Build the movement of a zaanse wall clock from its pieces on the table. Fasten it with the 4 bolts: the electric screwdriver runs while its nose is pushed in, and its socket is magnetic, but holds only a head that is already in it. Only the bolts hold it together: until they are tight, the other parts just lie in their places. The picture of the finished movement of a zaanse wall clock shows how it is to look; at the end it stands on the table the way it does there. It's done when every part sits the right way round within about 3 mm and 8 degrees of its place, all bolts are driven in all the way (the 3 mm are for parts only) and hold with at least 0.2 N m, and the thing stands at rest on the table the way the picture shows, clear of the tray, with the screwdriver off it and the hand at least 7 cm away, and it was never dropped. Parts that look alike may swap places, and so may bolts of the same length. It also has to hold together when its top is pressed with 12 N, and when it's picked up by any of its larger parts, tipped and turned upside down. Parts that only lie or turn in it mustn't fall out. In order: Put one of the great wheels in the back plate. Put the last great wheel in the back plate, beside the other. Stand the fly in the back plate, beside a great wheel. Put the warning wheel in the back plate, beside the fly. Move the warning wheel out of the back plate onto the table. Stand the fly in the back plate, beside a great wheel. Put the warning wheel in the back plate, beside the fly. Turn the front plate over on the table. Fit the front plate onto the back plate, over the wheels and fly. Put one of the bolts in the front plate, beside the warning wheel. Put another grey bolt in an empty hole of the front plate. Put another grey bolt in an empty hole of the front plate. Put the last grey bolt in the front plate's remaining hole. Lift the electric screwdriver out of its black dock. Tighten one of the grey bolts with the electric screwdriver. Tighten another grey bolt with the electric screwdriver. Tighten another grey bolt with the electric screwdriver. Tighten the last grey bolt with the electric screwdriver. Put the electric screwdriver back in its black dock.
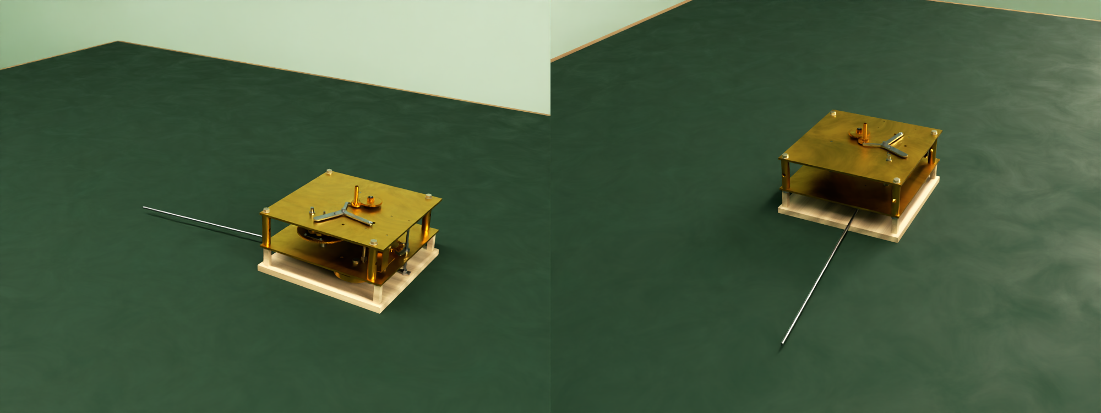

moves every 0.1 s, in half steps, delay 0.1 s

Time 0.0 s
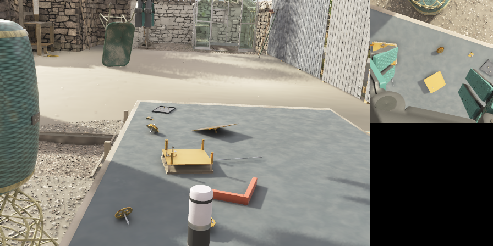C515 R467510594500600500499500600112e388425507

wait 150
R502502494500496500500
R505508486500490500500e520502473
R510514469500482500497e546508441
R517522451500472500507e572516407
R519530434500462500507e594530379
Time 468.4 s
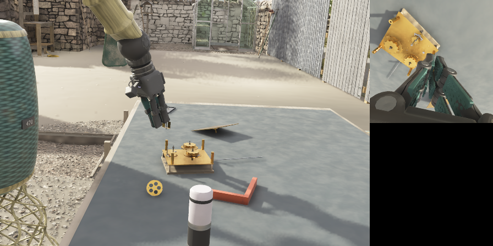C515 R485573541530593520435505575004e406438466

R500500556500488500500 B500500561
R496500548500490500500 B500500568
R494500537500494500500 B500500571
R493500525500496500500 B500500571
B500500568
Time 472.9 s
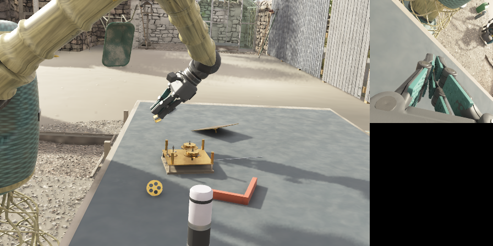C515 R482577581432573508473465590003e475472483

R514506458460516547500
R514508460461514545500
R513510464463510542500e533546527
R512514472469506533500
R508520481477504524500
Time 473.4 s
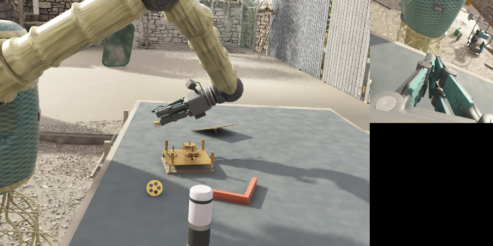C515 R486579570409540499495492600003e483484490

R504528489485502513500
R501536494493500507500
R500540498
R500542500
R500538502
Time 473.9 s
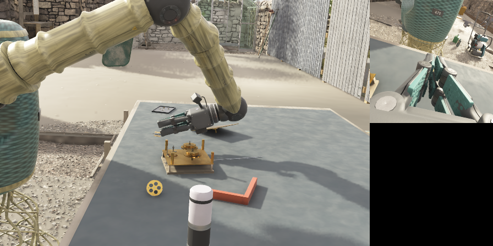C515 R487589567405531497497501600003e488492494

R500532502
R498526500
R498518500
R500508500
hold
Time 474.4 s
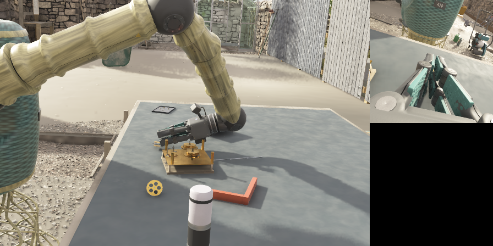C515 R487596567405531497497501600003e491496496

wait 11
R500502500
hold
hold
R498502500
hold
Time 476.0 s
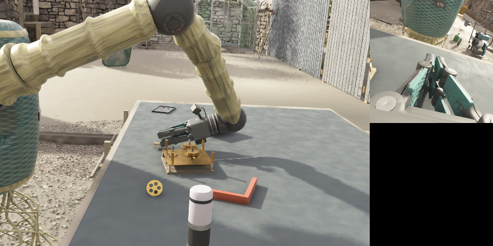C515 R487596567405532497497501600003e491497497

R500504500
hold
R500502502
R500502502
hold
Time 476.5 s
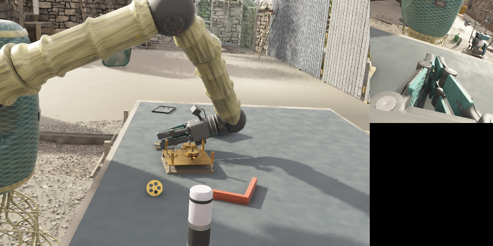C515 R487597567405532497497501600003e491497497

R500502500
R500502500
R500502500
R498502500
R498504500
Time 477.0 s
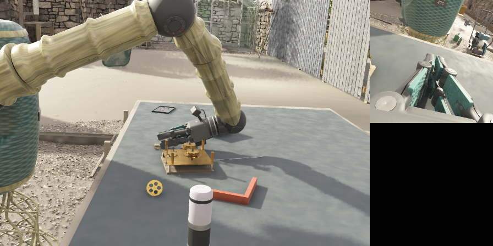C515 R487598567405532497497501600003e491498497

hold
R500500500
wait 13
R500500500500500500504
hold
hold
hold
hold
hold
R500500502
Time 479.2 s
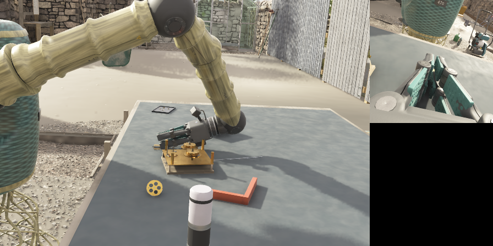C515 R487598567405531497497501600010e491498497

hold
hold
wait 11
R502498500
R506498501
R508496502
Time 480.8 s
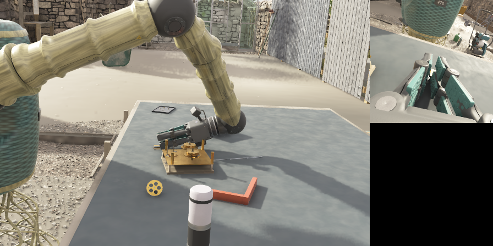C515 R487598567405531497497501600010e491498497

R510494502500500500504
R514490501
R514490501500500500511
R514490501
R516492501500500500510
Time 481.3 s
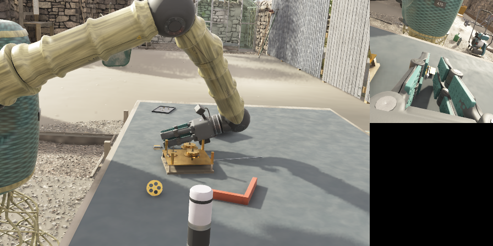C515 R491596568405532497497501600025e491498497

R516492501
R516492501500500500507
R514490503
R512492502
R508496502500500500503
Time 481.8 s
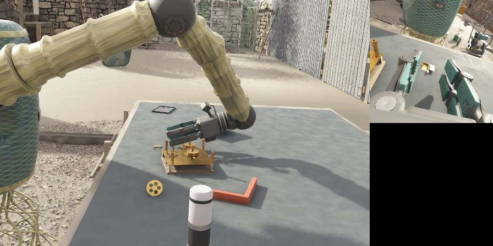C515 R495594568405532497497501600045e491498498

R504498501
hold
R500498500
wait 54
R498500500500500500497
R496502499
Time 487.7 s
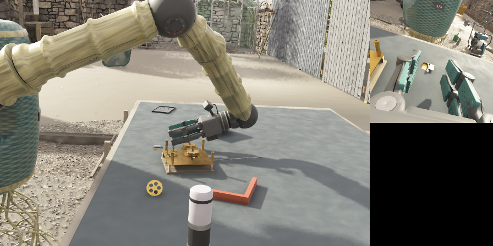C515 R496593568405532497497501600048e491498498

R492504500500500500487
R488506500
R486506499500500500488
R484508499
R482510500502500500493
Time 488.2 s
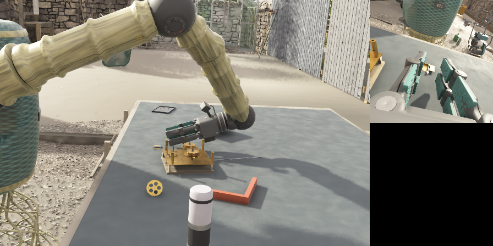C515 R494594568405531497497501600019e491498498

R480508500
R480508498
R484506499
R488504500500500500497
R492502500
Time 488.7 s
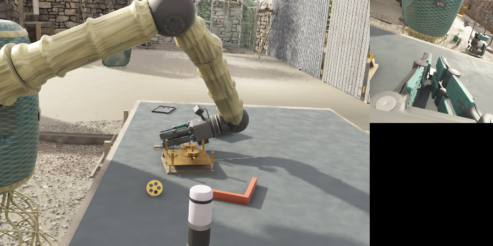C515 R489597567405531497497500600012e491498497

R494500501
hold
R500500500
hold
hold
hold
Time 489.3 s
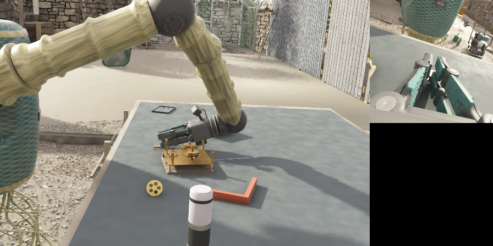C515 R488597567405531497497500600009e491497497

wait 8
R500502500
hold
R500504502
hold
R500502500
hold
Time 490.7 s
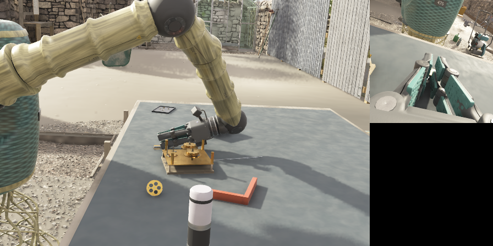C515 R488598568405531497497500600009e491498497

R500502500
hold
R500500500
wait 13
R498500502
R494498501498500500500
R492498500
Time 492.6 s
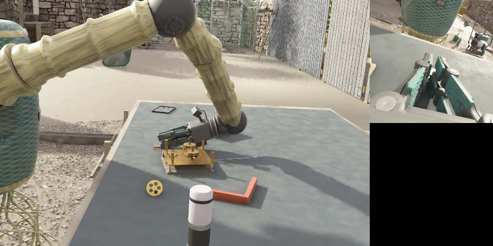C515 R487598567405531497497500600009e491498497

hold
hold
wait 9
R500500500500498500500
hold
R502500502500498498500
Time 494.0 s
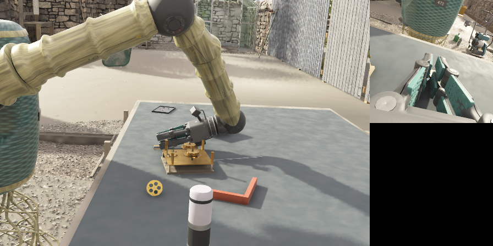C515 R487598567405531496496501600009e491497498

hold
hold
hold
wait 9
R498500500500502498500
R498500498502504498500
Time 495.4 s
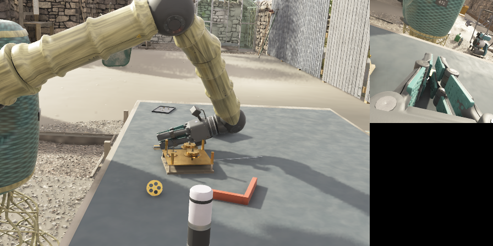C515 R487598568405532496496500600009e491497498

hold
hold
hold
hold
hold
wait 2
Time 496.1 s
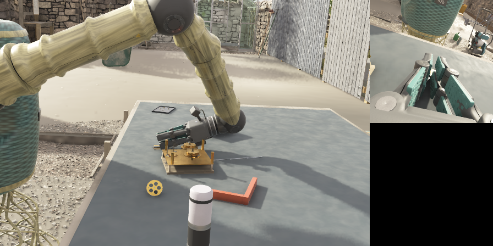C515 R487598567406533498497499600009e491497497

hold
hold
hold
hold
hold
R500500502
R500500502500498502500
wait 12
R500500500498502500500
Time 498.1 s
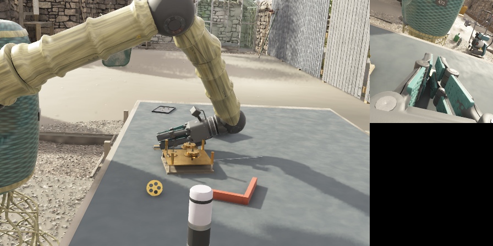C515 R487598567405532497496499600009e491497497

R500500500498502502500
hold
hold
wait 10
R500500502500500500503
R500500502500500500503
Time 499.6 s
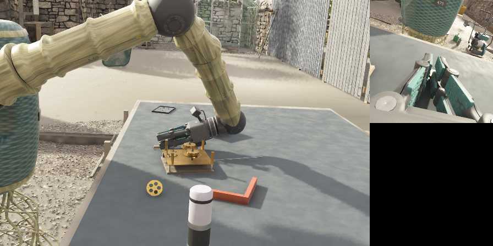C515 R487598567405531497497500600009e491498497

R500500500500500500503
R498500500500500500496
hold
hold
R500500500500500500497
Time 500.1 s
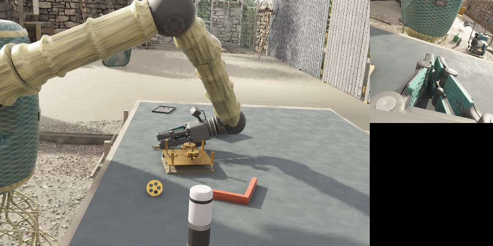C515 R487598567405531497497500600005e491498498

hold
hold
hold
hold
hold
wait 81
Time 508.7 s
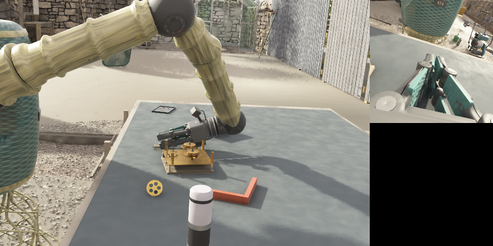C515 R487598567405531497497500600004e491498498

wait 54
R500498502
R500492502
R500482500
R500470500
R500462500
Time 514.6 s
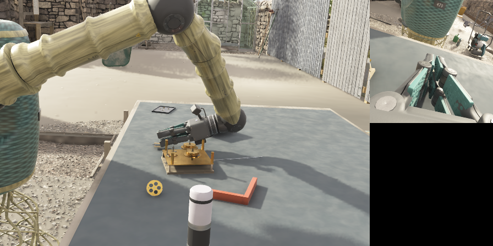C515 R487596567405531497497500600004e491496497

R500458500
R498464500
R498472500
R498482502
R500492502
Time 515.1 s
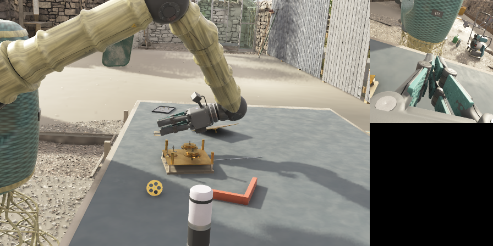C515 R487586567405531497497500600004e488490495

hold
R500500500
hold
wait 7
Re505510485
Re512528462
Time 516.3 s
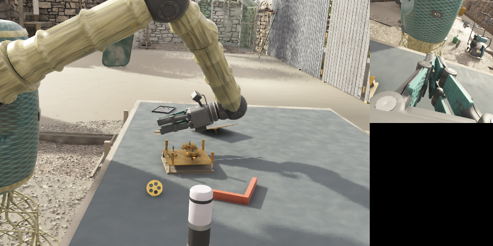C515 R487586567405531497497500600004e487490495

Re516542448
Re517546446
Re516548448
Re514552450
R500500500500502500500e513550456
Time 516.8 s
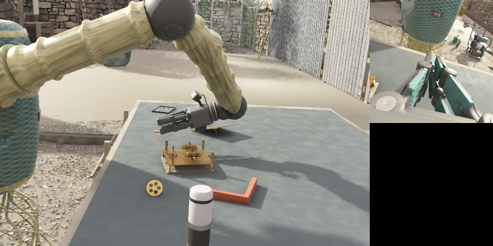C515 R487586568405531497497501600004e492503480

Re507532473
hold
hold
hold
hold
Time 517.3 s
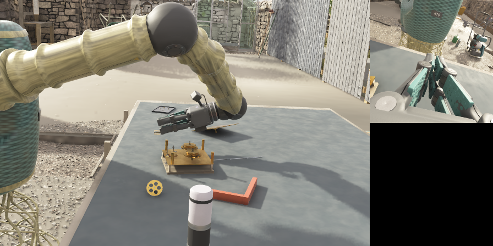C515 R487586567405531498498501600004e493507477

hold
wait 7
R500492500
R500482502
R500470502
R500462500
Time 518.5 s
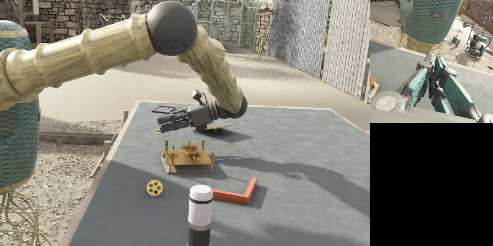C515 R487583568405531498498500600004e492505476

R500462500e492484490
R500468500
R500480500
hold
hold
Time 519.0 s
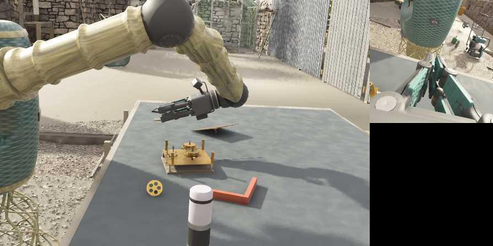C515 R487575567405531498498500600004e490502475

hold
hold
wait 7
R498498498 B500500497
R500498490500502500500 B500500487
R504500470500506500500 B500500473
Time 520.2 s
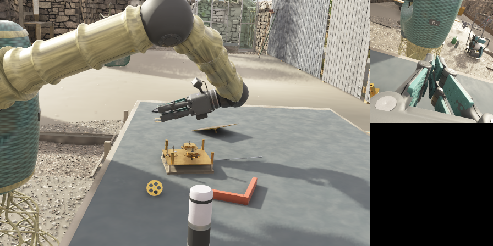C515 R487575566405531498499501600004e490502474

R505500450500510500500 B500500459
R501498443500510500500e481500436 B500500448
R498498447500510500500 B500500439
R495500454500510500500 B500500432
R493500464500508500500 B500500428
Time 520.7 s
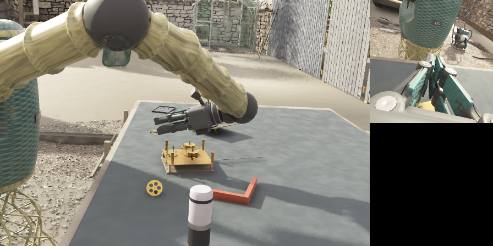C515 R485575520409531528530501595004e462501429

R495498476 B500500428
B500500432
R501500506 B500500438
R505500517498496500500 B500500446
R511500528498494500500 B500500457
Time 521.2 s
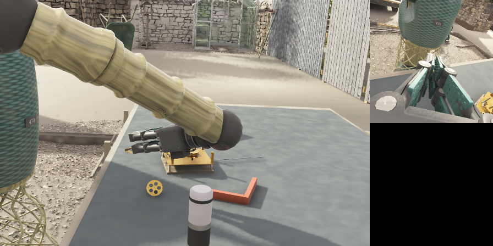C515 R474575486419531549552501585004e433501404

R518500541500492500500e534504532 B500500470
R522500550500488500500 B500500485
R525500555500488500500
R524498551500490500500
R514500535500492500500
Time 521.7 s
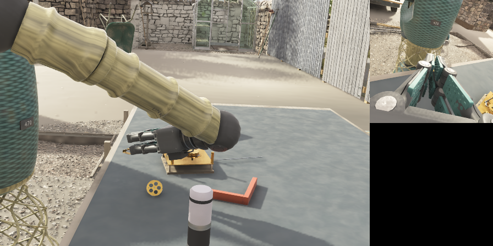C515 R475575488418531548550501586004e429501405

R506500517
R503498508
R501498502
hold
hold
hold
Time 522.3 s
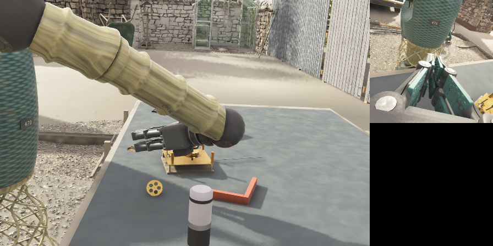C515 R477575491416531545548501588004e433501410

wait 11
R501500504501500496500
R501498510502498489500
R505496520505496479500
R508494529509496465500
R509494539511492452500
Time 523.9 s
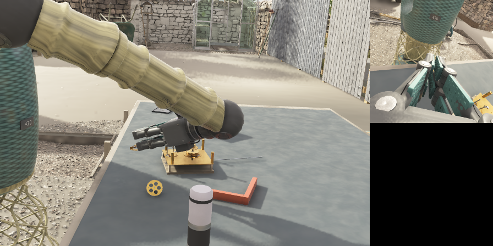C515 R478575494420540545546492588004e433500410

R511492545512488443500e477472493
R515490550511486439500
R515492550510484437500
R516492552508480438500
R516494552506478439500e478468503
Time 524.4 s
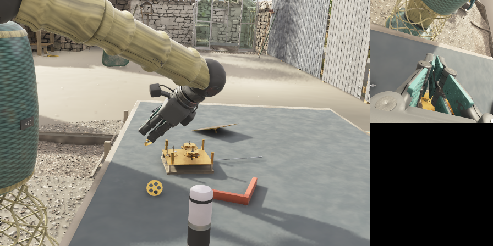C515 R481573507445573542520463591004e427491410

R515496550504476437500
R513498550500476439500
R514498552498474439500e484456520
R516500552494472441500
R517502549490472442500
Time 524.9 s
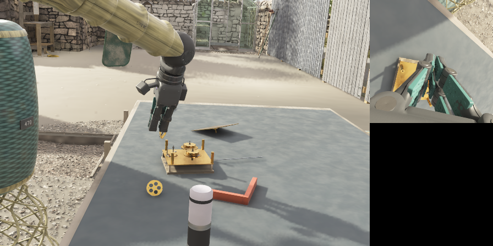C515 R486572521485593533475464590004e422481414

R515500550488472441500e484436552
R513504549487474445500
R510512541485476452500
R509520533487482462500
R505526521491488475500e498462560
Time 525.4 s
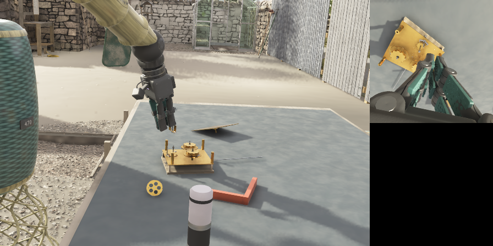C515 R490574534525594523442495582004e419463430

R503526509495494487500
R503522501498498494500
R500514500
hold
hold
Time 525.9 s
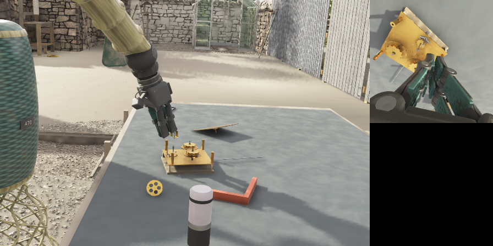C515 R490580536532592522439503579004e419458440

hold
hold
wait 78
R495502498
R488506496
R480510492e493496498
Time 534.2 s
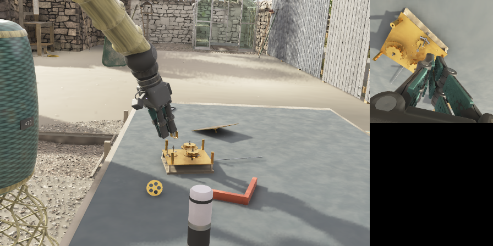C515 R490580535532592521439503579004e419458440

R476516491
R478520493
R483522493e500498506
R489524498
R496522499
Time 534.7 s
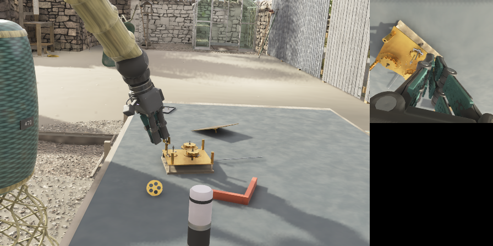C515 R484585533532592521439503579004e418456440

R498516501
R500508500
R500504500
hold
hold
